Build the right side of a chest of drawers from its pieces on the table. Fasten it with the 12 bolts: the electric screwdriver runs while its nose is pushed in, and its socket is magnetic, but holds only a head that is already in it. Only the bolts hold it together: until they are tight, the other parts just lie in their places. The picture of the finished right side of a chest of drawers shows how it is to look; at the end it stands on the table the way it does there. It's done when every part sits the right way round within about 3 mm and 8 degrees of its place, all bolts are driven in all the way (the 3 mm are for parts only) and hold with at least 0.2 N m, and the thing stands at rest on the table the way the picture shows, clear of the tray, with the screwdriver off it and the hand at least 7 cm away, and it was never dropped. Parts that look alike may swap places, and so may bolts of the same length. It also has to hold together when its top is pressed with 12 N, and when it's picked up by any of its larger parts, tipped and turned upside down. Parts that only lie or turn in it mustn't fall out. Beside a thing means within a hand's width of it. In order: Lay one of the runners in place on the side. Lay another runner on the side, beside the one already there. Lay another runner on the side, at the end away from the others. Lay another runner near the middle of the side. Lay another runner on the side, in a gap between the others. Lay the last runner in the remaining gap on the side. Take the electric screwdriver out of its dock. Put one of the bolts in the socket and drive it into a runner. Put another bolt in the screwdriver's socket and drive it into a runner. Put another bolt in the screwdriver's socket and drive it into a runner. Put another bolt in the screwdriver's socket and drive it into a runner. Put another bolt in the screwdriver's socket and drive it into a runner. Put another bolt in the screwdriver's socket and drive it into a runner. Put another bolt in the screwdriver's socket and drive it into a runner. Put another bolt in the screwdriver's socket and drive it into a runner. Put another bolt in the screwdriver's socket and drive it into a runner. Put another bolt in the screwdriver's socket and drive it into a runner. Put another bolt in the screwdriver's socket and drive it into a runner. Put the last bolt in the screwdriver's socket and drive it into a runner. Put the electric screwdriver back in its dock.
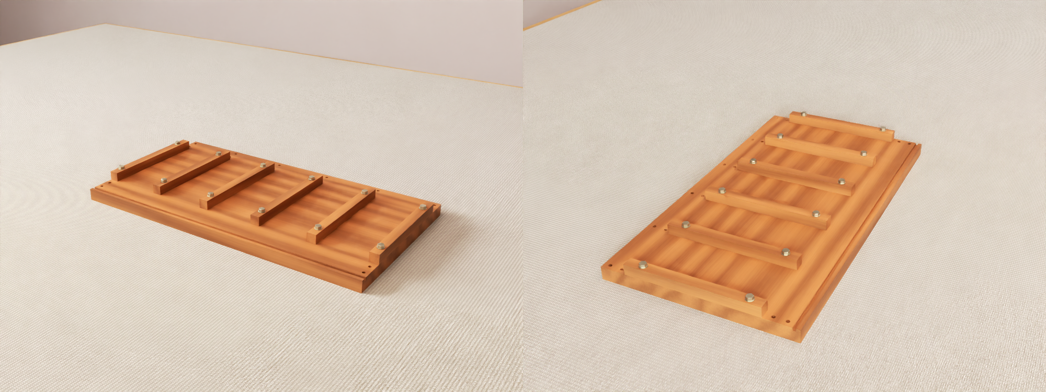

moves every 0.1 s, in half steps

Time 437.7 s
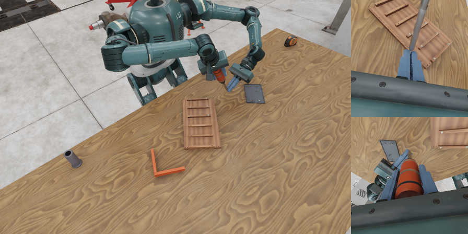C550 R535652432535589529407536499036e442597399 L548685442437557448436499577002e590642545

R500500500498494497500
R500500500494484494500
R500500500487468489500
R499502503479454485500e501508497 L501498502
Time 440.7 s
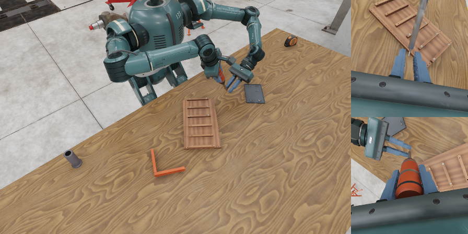C550 R535652432536589527478536409036e442606396 L548685443436557448436499577017e590642545

L518490515
L529488520503498501500
L535490523511492503500
L536494525520486506500
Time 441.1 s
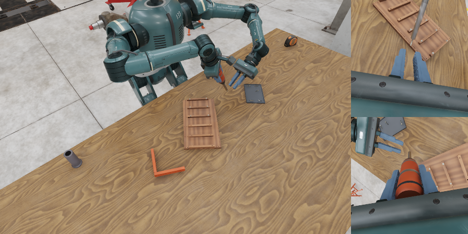C550 R535652432536589527478536409036e442606396 L554683447438559449433494574017e590640549

R499498498501504502500 L531500521531478509500
R497500495501508506500 L528506516538470509500
R493502485502518511500 L526512512541464510500
R490506476503530517500 L523514512543462509500
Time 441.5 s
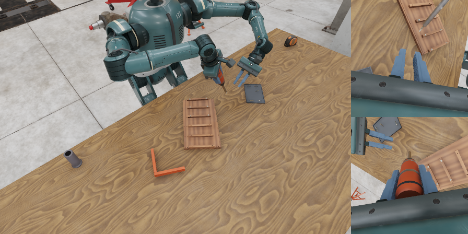C550 R534653430533591524466536413036e443605396 L560685451444568453420470551017e590636550

R487508471503540524500 L523512512543462509500
R485510467502546527500e510472513 L526512512541460510500
R484510465501550528500 L529512513540458508500e502480496
R483508464499550526500 L529514513539456507500
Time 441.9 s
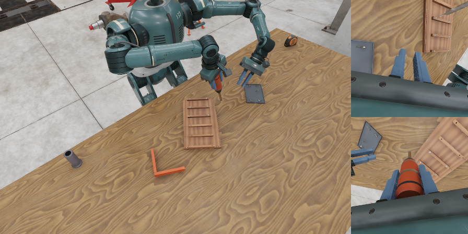C550 R531656422521597516432526431036e444599398 L566687454453578460412454513017e591633549

R483508461498550524500 L528512511538456505500
R483510461497552523500 L527514514535454504500
R484508463495552522500 L527512514534454503500
R483510464492552521500 L527512514534452503500
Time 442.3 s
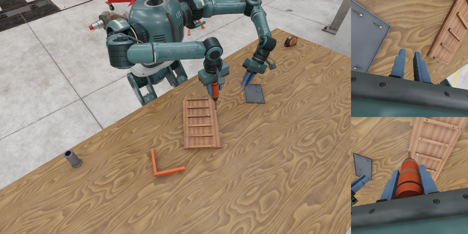C550 R527658414508599507408510463036e447596400 L572690457463587468417453470017e591630548

R484514465491550520500 L528510511533450501500
R489518470492544514500 L526510512532450502500
R490522476493534511500 L526510512529450501500
R492526484495522508500 L527512514528450499500
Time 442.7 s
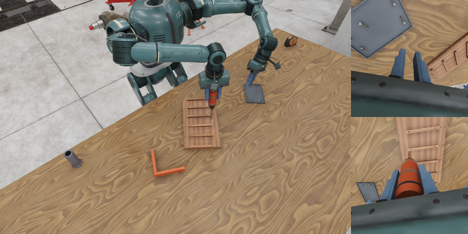C550 R525663408498600500400498491036e450595402 L578693459473593476436464432017e592628546

R495522491498510504500 L527510514526448496500
R498516497 L527506514526448496500e501482490
R500508500 L525508515525448494500
L526512512522446494500
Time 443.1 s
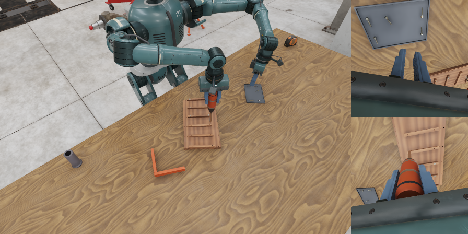C550 R524666407498600499400498494036e451595401 L584695462484598485468481407017e592625544

L524516513521446492500
L526510512520444490500
L524510513518444491500
L524512513515446491500
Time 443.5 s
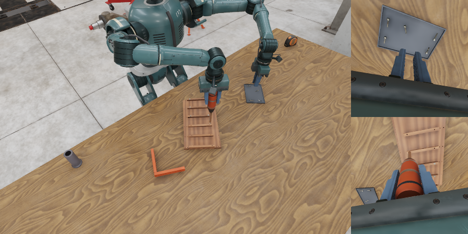C550 R524666407498600499400498494036e451595401 L590697465494600495508495400017e592625542

L523516512513452490500
L520522509511458491500e501496486
L511530507508470493500
L507532503504484495500
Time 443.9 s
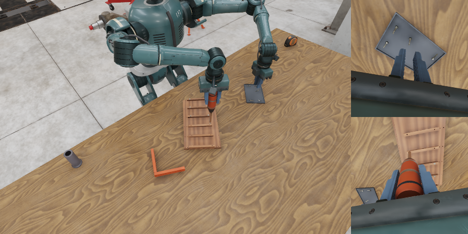C550 R524666407498600499400498494036e451595401 L594703467501600501534501406017e592624540

L505530504503492498500
L502520503
L498510501
hold
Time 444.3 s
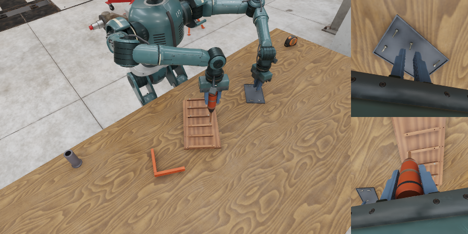C550 R524666407498600499400498494036e451595401 L594707467501600502536502407017e592626538

L500500500
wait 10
R499500503
R500500504
R500502504
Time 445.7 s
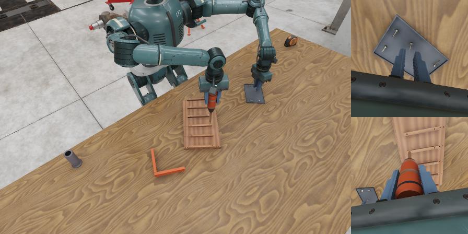C550 R525667408498600499400498494036e451595401 L594707467501600502536502407017e592626538

R500504504
R500506504
R500506504
R500506504
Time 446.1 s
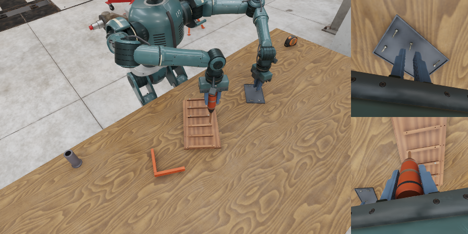C550 R525668408498600499400498494036e452596401 L594707467501600502536502407017e592626538

R498504504
R498502504
R498502501
R500502500
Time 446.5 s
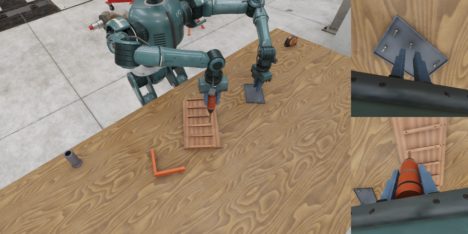C550 R524670409498600499400498494036e452596401 L594707467501600502536502407017e592626538

R502502499
hold
R500500500
R498500501
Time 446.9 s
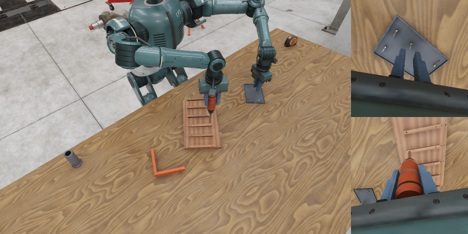C550 R525670409498600499400498494036e452597401 L594707467501600502536502407017e592626538

R498502501
hold
R499502503
R499504503
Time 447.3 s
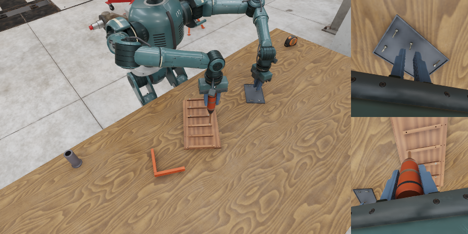C550 R524671409498600499400498494036e452597401 L594707467501600502536502407017e592626538

R498508501
R500498500
hold
hold
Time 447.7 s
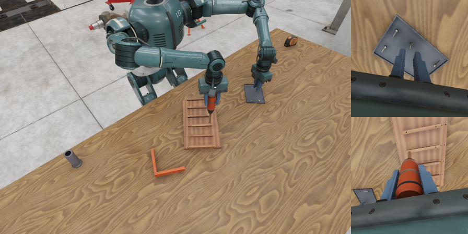C550 R524671409498600500400498494036e452597401 L594707467501600502536502407017e592626538

hold
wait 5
R499498498
hold
hold
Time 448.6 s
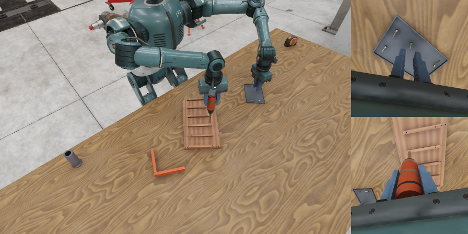C550 R524671409498600500400498494036e452597401 L594707467501600502536502407017e592626538

hold
R501498502
hold
R501500502
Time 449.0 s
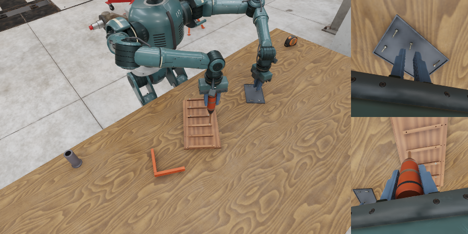C550 R524671409498600499400498494036e452597401 L594707467501600502536502407017e592626538

R502500499
R502502499
R500502500
R500502500
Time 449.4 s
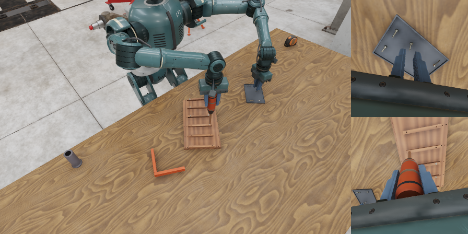C550 R525672409498600500400497494036e452597401 L594707467501600502536502407017e592626538

R499502498
R499502498
R499502498
R498502501
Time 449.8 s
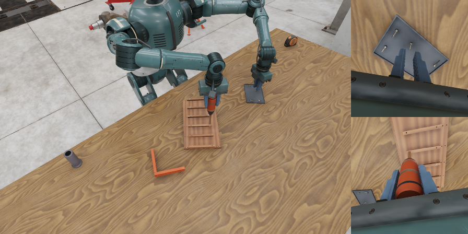C550 R524673409498600500400498494036e452598401 L594707467501600502536502407017e592626538

R498502501
R498502501
hold
R500504500
